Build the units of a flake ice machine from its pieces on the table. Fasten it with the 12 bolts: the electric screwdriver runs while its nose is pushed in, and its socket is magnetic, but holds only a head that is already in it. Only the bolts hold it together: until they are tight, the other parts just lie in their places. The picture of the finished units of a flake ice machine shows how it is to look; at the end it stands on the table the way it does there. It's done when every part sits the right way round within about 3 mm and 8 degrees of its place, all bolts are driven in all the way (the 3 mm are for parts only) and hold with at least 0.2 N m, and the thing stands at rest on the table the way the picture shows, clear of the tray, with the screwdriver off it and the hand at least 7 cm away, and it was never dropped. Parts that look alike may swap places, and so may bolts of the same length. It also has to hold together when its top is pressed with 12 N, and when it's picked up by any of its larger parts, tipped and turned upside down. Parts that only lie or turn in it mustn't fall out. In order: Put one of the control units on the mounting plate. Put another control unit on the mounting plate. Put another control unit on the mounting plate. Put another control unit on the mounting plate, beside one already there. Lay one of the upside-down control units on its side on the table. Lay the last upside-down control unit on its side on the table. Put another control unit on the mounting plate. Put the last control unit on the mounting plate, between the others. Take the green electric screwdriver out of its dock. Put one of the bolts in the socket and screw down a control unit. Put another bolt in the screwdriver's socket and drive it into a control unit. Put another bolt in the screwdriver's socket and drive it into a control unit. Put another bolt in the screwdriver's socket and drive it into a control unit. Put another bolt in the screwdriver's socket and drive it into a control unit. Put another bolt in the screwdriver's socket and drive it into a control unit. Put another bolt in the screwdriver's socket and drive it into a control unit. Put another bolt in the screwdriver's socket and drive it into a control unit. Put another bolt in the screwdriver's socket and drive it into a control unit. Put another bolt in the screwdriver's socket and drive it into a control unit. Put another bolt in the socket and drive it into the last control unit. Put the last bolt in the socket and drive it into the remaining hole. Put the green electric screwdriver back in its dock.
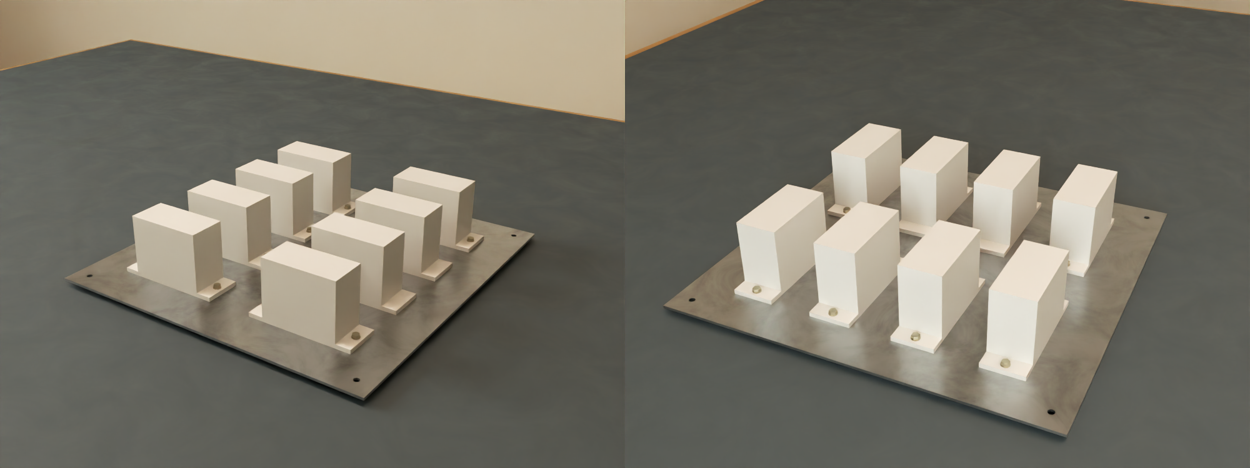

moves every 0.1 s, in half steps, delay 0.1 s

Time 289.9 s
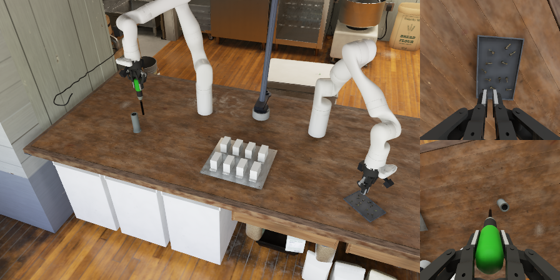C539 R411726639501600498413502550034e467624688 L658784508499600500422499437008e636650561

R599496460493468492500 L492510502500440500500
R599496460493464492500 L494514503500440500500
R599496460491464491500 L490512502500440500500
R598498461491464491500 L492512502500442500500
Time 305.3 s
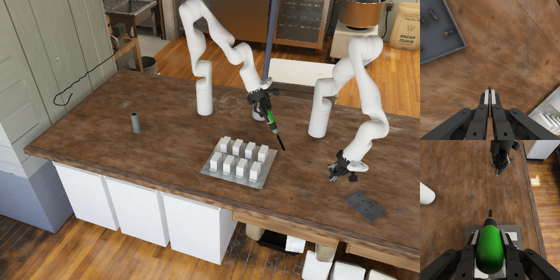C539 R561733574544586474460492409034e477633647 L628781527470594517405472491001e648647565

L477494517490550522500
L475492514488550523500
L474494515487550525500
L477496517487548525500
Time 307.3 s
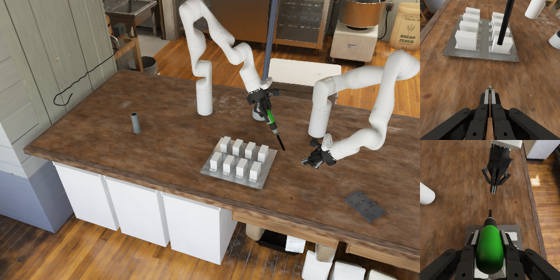C539 R561733574543586474460492409034e477633647 L599774548438568539546491589001e686666560

L437492541493510510500
L446492533498502504500
L462496525
L476498515
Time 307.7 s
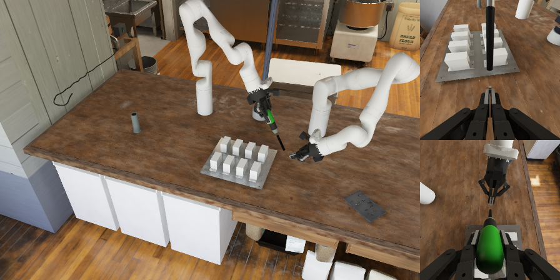C539 R561733574543586474460492408034e478633647 L587772556436566540552499585001e683666559

L490500506
hold
L500500500
hold
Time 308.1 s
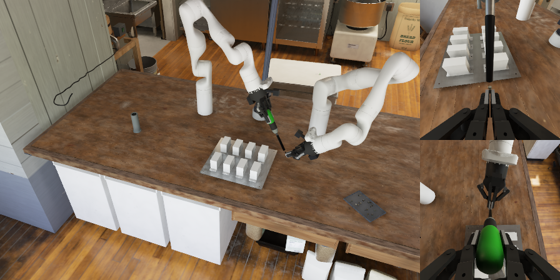C539 R561733574543586474460492409034e477633647 L585772558436566540552499585001e683666559

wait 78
R503502499
R504508497
R505512498
R505510498 L500498500
R505508498
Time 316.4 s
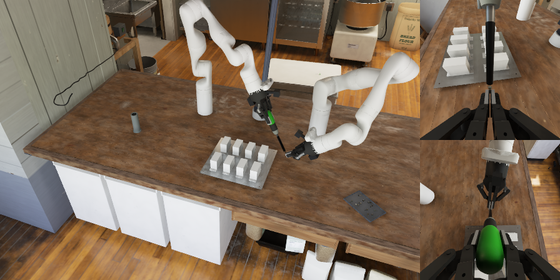C539 R562735573544586474460492408034e478634645 L585772558436566540552499585001e683666559

R504506497
R502506496505510496500
R501504498511522492500
R500500500514530491500
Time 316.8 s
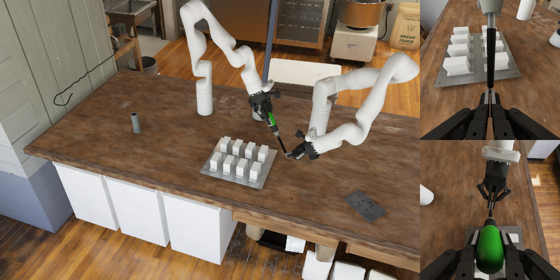C539 R563736573544586474456495410034e479634644 L586772557436566540552499586001e683665559

R501498503515532492500
R501500503515532492500
R500502500515532490500
R500500500515532490500
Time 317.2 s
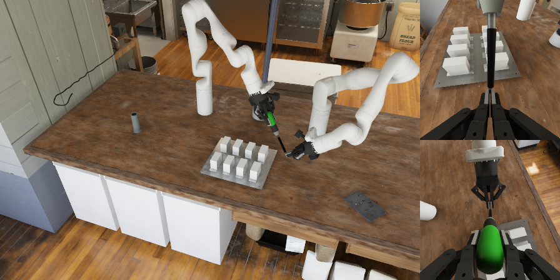C539 R563735573544586474437508423034e481633647 L585772558436566540552499585001e683665559

R500500500515532492500
R500498500515530492500
R500500500514530491500
R500500500515532490500
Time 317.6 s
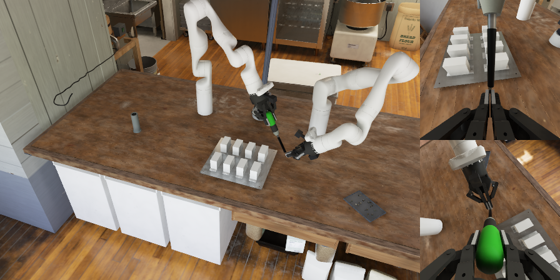C539 R564735573543586474423521440034e483632648 L585772558436566540552499585001e683665559

R500498500516532491500
R500498500516532491500
R500498500514530491500
R500500500514530491500
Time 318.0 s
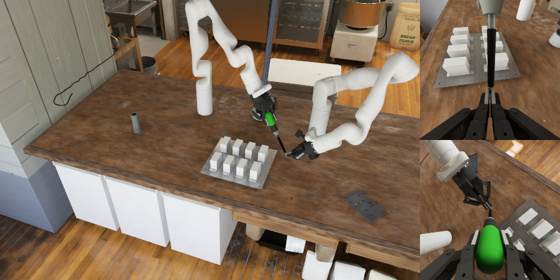C539 R564735573543586473413532463034e485632649 L585772558436566540552499585001e683665559

R501500498515532490500 L500502500
R501498498516532491500
R502498501516530491500 L500500500
R502496501514530491500
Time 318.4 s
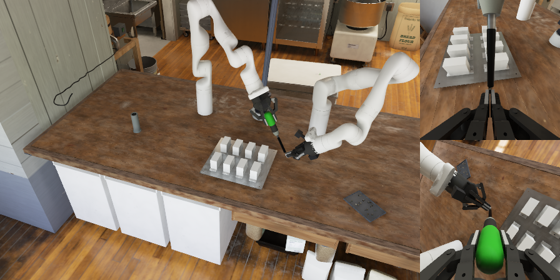C539 R564735573543586473410541487034e487631650 L585772558436566540552499585001e683666559

R500498500514532491500
R501498498514532491500
R501500498515530490500
R502500501515530490500
